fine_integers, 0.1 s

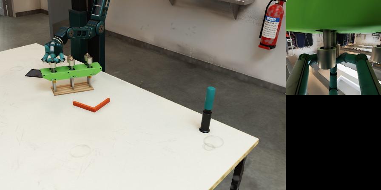R 284 -579 952, 75 -64 -17, 63 60 49, 5, tips 0 -10 135, 9 5 136, -10 6 135. Base. Camera 1596 -1465 1572, -56 69 -46, 76 65 5
28396,-57882,95164,10050,14294,-1383,473,0,-1002,13511,902,521,13555,-1001,578,13521,0,0,0

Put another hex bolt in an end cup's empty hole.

28420,-57898,95061,10054,14310,-1377,213,0,-904,13396,775,605,13539,-739,271,13264,-4,1,-1
